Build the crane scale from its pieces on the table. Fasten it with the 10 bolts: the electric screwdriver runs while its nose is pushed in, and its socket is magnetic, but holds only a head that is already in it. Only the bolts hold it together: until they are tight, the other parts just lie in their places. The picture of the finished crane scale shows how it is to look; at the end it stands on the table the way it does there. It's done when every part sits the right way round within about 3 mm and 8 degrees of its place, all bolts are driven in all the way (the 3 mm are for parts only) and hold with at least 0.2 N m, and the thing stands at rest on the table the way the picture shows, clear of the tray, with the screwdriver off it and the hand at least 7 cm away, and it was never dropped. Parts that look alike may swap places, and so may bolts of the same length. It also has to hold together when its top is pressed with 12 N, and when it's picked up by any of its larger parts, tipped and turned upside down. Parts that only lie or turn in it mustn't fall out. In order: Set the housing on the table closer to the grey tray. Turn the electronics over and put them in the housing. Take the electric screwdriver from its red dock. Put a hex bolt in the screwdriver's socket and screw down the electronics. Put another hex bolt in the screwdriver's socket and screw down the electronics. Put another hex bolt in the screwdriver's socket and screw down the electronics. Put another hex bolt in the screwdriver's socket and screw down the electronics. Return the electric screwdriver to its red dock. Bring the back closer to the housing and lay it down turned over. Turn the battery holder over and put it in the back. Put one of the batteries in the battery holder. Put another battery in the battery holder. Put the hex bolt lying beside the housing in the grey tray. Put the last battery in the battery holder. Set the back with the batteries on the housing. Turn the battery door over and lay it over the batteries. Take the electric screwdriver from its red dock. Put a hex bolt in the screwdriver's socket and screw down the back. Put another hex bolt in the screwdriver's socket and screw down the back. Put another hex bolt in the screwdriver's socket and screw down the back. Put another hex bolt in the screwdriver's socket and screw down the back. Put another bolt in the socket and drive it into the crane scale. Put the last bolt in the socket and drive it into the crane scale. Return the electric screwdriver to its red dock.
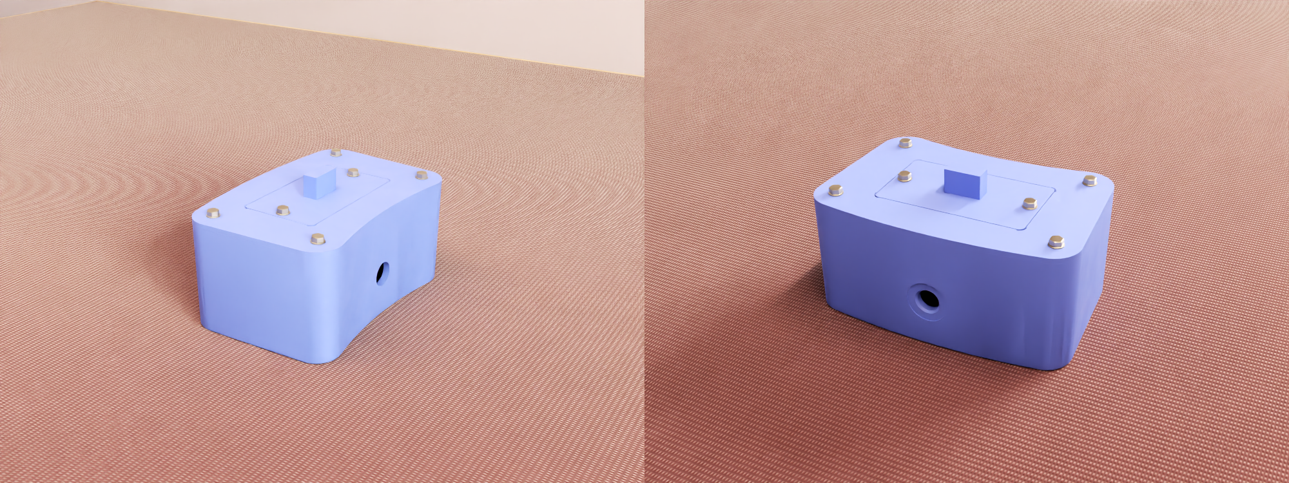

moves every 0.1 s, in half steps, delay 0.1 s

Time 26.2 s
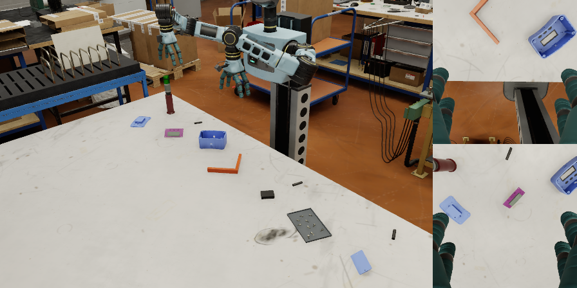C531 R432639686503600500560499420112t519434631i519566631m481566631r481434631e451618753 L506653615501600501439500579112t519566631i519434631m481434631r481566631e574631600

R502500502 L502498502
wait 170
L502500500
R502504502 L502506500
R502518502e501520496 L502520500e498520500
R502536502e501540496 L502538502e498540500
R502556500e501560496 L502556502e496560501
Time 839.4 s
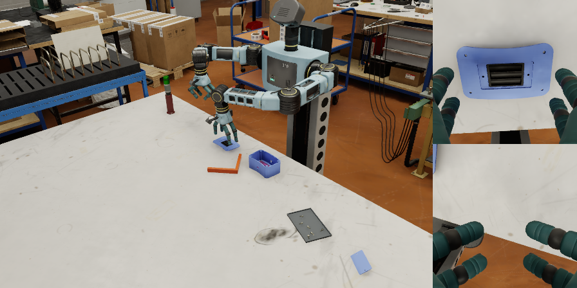C531 R469693687498600498415500553036t519474610i519526610m481526610r481475610e473657761 L494719636507600507448498585105t519561632i519439632m481440632r481560632e562664603

L500468508510590522500
R502498500 L500464508512600525500t500496500
L500464508510604524500m500503500
L498466508507604528500t500498500i500502500m500503500r500498500
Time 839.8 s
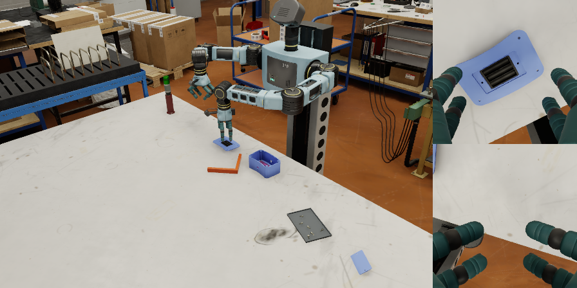C531 R468693687498600498415500553036t519474610i519526610m481526610r481475610e473657761 L494714638499599511495489599092t519556633i519448634m481447634r481552634e564663600

L500466510503604529500r500498500
L500466508500604531500i500502500
L500466508500600531500t500499500m500502500r500498500
L501470504501588529500
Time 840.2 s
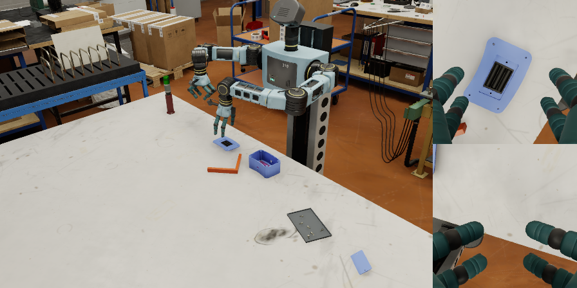C531 R468693687498600498415500553036t519474610i519526610m481526610r481475610e473657761 L493709639491598515552492585088t519554633i519449634m481450634r481550634e567662598

L501474504500570522500t500499500i500501500
R502498500502500500500 L502484502499542514500i500502499r500498499
Lt500499499m500501499
Lt500499499
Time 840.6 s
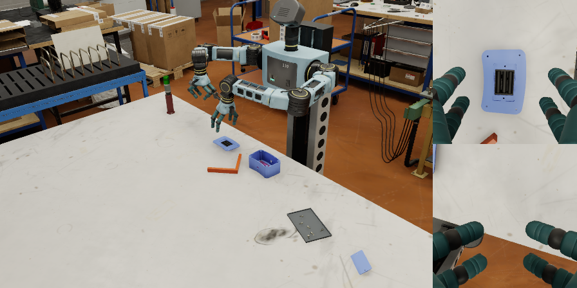C531 R468693687498600499415499553036t519474610i519526610m481526610r481475610e473657761 L493705640486597519580500560086t519553633i519451633m481451634r481548633e570662596

L502498500500502500500t500498500i500502500m500502500r500498500
Lt500503499i500493498m500493498r500508498
Lm500493498
hold
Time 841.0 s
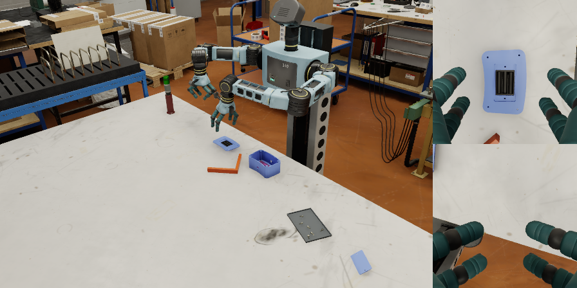C531 R468693687498600499415499553036t519474610i519526610m481526610r481475610e472657760 L493705640486597519581500559087t519553632i519450632m481449633r481550632e570662596

hold
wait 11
L502502498
L505516497493500495500
L505538493484500489500
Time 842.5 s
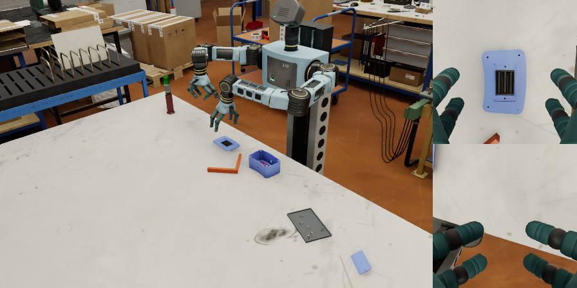C531 R468693687498600499415499553036t519474610i519526610m481526610r481475610e472657760 L493705640486597519581500559094t519555631i519445631m481445631r481555631e570662596

L506566489473500481500
L507586487466500475500
L507590487470500478500
L508582491478500486500
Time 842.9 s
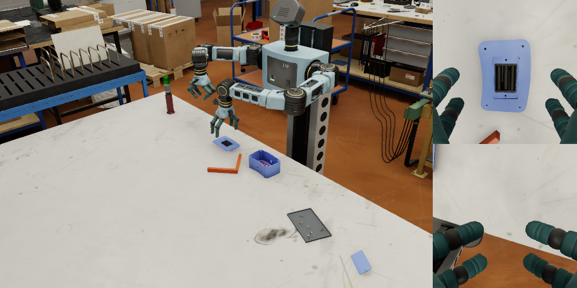C531 R468693687498600499415499553036t519474610i519526610m481526610r481475610e472657760 L493714638495600508581499559094t519555631i519445631m481445631r481555631e566663599

L507570493
R504498499 L505560497
L504540499
hold
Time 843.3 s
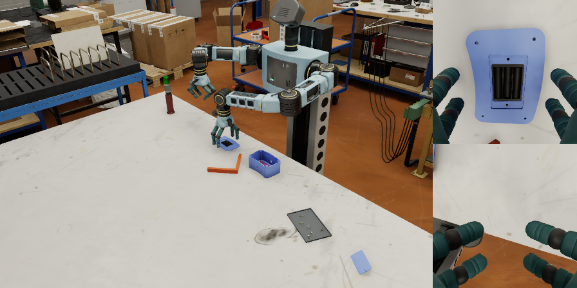C531 R468693687498600499415499553036t519474610i519526610m481526610r481475610e472657760 L494726637502600499581499559094t519555631i519445631m481445631r481555631e562666603

L502508500
hold
L502500500
hold
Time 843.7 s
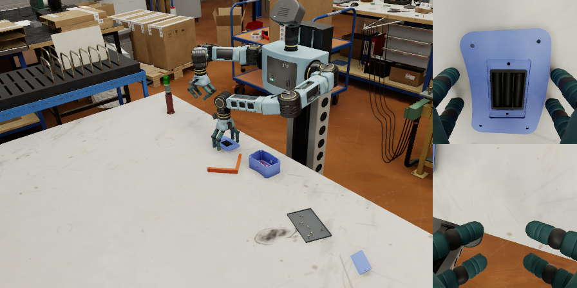C531 R468693687498600499415499553036t519474610i519526610m481526610r481475610e472657760 L494729637501600499581500559094t519555631i519445631m481445631r481555631e562668603

hold
L504500501
L504504501
L506506501
L506508501
L506508501
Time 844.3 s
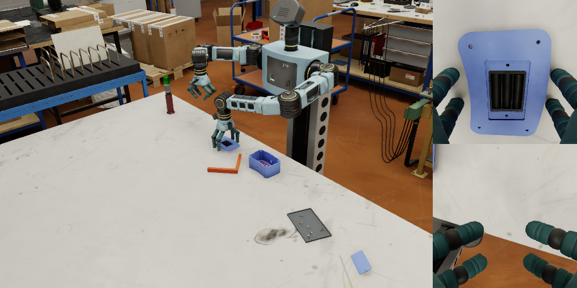C531 R468693687498600499415499553036t519474610i519526610m481526610r481475610e472657760 L494730637501600499581500559094t519555631i519445631m481445631r481555631e563668603

L504508501
L504506501
L504506501
L502498500
hold
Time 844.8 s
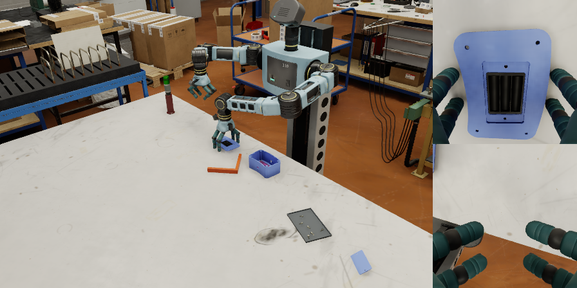C531 R468693687498600499415499553036t519474610i519526610m481526610r481475610e472657760 L495731637501600499581500559094t518555631i519445631m481445631r481555631e563669603

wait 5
L504496501
L504490501
L504488501
hold
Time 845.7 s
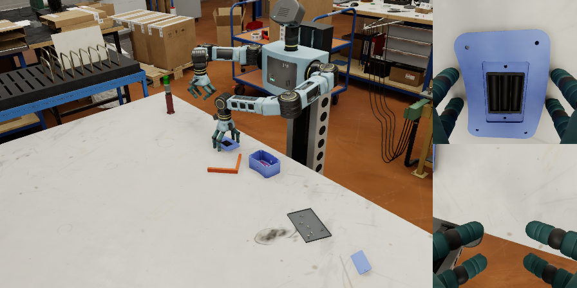C531 R468693687498600499415499553036t519474610i519526610m481526610r481475610e472657760 L495731638501600499581500559094t518555631i519445631m481445631r481555631e563668603

L502494498
hold
Lt500489500i500512500m500512500r500487500
hold
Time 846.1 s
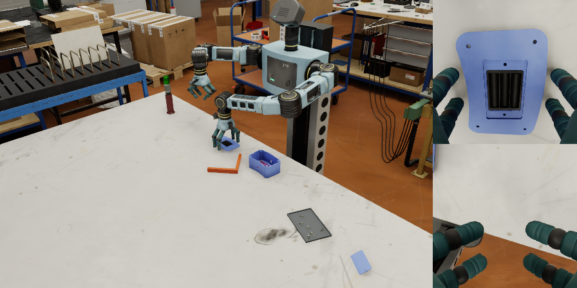C531 R468693687498600499415499553036t519474610i519526610m481526610r481475610e472657760 L495730637501600499581500559094t518555631i519445631m481445631r481555631e563668603

Lt500489500i500512500m500512500r500488500
Lt500501500i500502501m500502501r500498501
Lt500498500i500507501m500507501r500493501
hold
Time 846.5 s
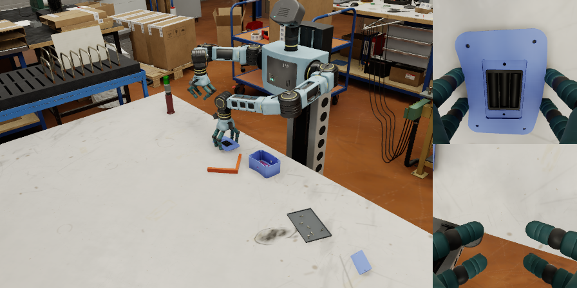C531 R468693687498600499415499553036t519474610i519526610m481526610r481475610e472657760 L495730637501600499581500559078t519547631i519452631m481452631r481547631e563668603

Li500506500m500506500
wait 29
Lr500494500
hold
hold
hold
hold
hold
hold
hold
hold
hold
hold
hold
hold
hold
hold
hold
hold
hold
Lt500498500i500503500m500503500r500496500
Lt500499500i500501500m500501500r500499500
Lt500502500i500498500m500498500r500502500
Lt500504500i500496500m500496500r500504500
Lt500504500
Li500497500r500503500
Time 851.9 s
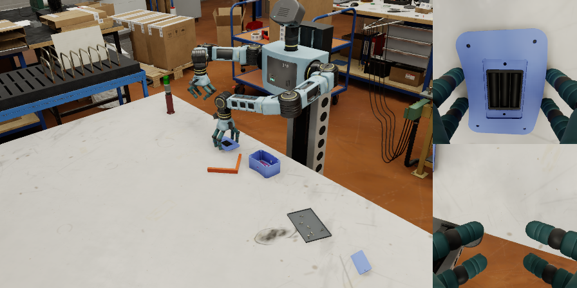C531 R468693687498600499415499553036t519474610i519526610m481526610r481475610e472657760 L495730637501600499581500559083t518550631i519451631m481450631r481549631e563668603

hold
Lm500499500
Lm500499500
L504496501
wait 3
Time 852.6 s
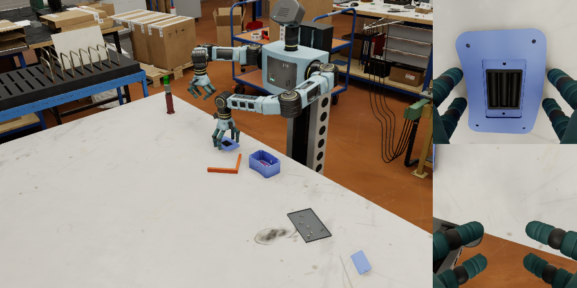C531 R468693687498600499415499553036t519474610i519526610m481526610r481475610e472657760 L495729638501600499581500559087t518552631i519449631m481448631r481551631e563668602

L502498498
Lt500489500i500510500m500510500r500490500
Lt500497500i500504500m500504500r500496500
Lt500495500i500508500m500508500r500491500
Lt500496500i500508500m500507500
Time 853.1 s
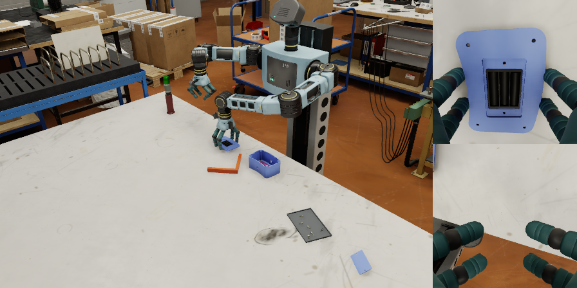C531 R468693687498600499415499553036t519474610i519526610m481526610r481475610e472657760 L495729637501600499581500559079t519548631i519452631m481452631r481547631e563668602

Lt500494500i500509500m500508500r500492500
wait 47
L502496500
L504490501
L504484501
L504482501
L502480500
